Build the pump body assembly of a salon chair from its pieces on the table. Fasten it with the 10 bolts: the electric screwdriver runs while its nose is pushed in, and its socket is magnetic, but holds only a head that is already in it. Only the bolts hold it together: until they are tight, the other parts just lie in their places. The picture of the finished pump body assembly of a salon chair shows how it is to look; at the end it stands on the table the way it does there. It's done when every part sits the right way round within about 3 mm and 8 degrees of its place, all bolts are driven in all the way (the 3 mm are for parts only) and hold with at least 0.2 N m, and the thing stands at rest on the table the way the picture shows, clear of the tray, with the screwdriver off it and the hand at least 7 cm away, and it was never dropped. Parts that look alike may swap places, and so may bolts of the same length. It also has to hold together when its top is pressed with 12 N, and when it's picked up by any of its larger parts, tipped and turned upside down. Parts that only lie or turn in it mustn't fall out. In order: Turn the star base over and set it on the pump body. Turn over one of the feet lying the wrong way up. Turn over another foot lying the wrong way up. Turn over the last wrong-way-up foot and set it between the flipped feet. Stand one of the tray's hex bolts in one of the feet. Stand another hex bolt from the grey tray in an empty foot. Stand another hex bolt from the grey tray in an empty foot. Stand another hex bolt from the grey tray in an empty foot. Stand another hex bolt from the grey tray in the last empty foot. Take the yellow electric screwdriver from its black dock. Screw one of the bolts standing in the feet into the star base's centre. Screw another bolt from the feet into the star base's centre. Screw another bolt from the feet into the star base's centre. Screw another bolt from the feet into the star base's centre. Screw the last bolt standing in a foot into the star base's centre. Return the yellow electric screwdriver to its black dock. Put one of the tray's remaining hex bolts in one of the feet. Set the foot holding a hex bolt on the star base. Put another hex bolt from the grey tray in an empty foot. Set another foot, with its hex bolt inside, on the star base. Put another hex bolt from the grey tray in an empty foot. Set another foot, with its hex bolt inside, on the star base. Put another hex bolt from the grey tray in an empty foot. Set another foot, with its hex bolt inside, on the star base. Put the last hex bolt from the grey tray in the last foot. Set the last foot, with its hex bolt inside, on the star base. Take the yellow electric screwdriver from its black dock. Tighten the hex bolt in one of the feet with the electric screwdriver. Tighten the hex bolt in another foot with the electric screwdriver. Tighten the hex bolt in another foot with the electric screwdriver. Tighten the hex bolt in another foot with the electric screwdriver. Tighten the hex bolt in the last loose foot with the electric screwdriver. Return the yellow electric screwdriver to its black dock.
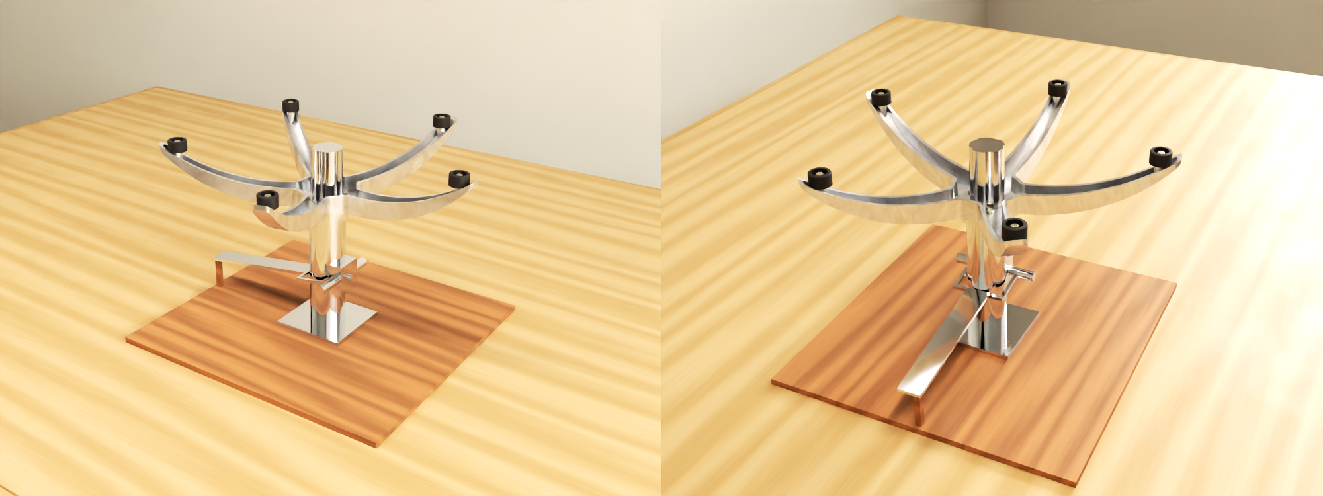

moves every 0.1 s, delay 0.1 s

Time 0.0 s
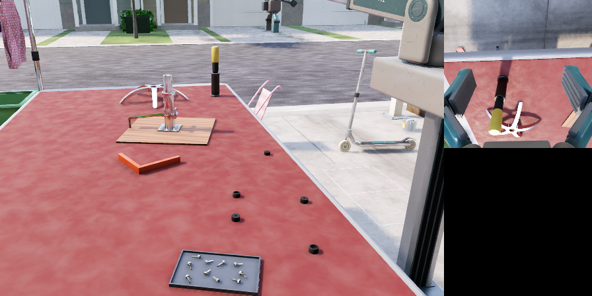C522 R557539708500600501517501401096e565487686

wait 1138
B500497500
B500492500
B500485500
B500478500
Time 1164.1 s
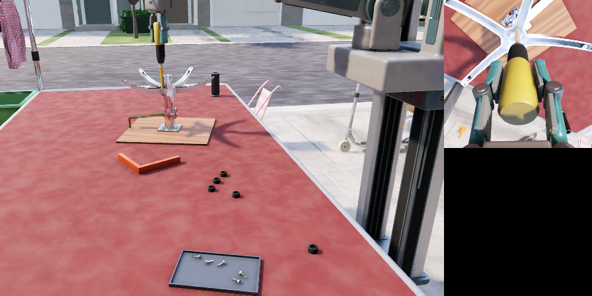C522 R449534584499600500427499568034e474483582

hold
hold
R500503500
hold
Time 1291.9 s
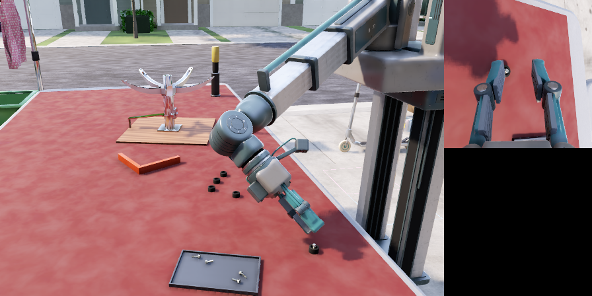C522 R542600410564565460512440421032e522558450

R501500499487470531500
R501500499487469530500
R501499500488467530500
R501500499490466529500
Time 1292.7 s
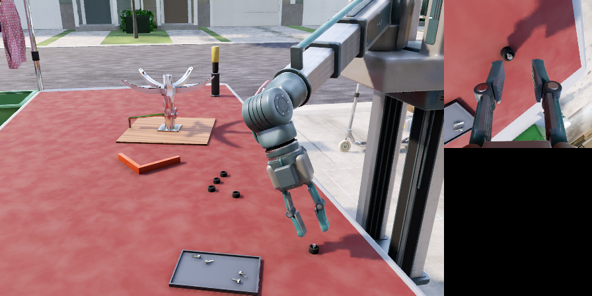C522 R543600410535590474588459476032e537545444

R500500499496463526500
R500500499497462525500
R500500499498462524500
R500500499499461523500
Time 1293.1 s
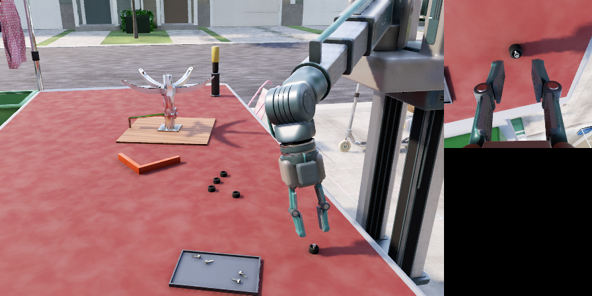C522 R544601409516597480597489521032e548542441

R501500499501461523500
R501500499502461523500
R502499499503461523500
R502499498504461522500
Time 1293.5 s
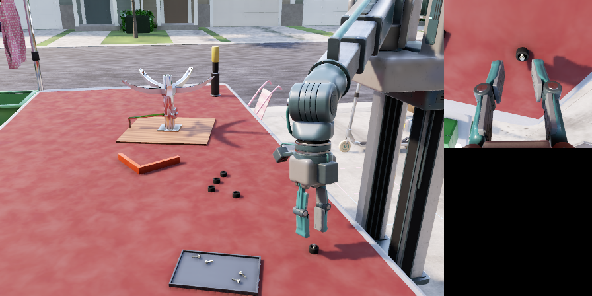C522 R544601409498599483579511560032e557541439

R502500498506460522500
R501500498507460521500
R501500498509460521500
R501501498510461520500
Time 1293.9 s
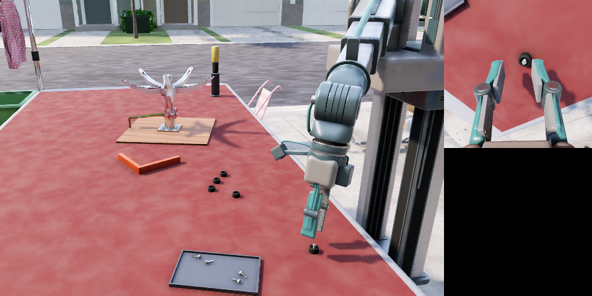C522 R544601409484597485547522586032e563541439

R502501498511461520500
R502502498512461520500
R501503498513462520500
R501506498512467517500
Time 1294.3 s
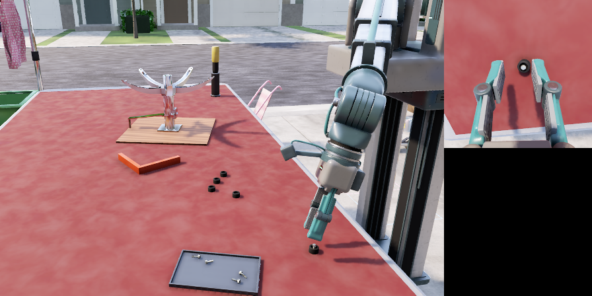C522 R545601408469594485502516599032e571543438

R501509499510475513500
R500508500506485508500
R500505500503492504500
R500502500
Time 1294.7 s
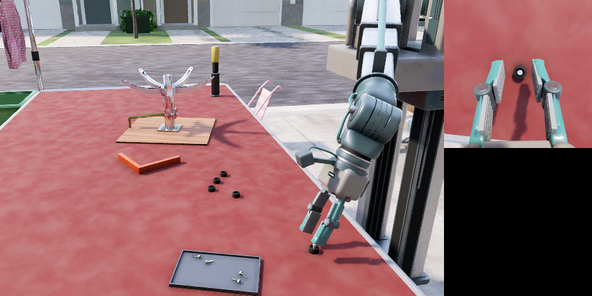C522 R545603408458589484469503595032e576547438

hold
hold
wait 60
R500504500
R500509500
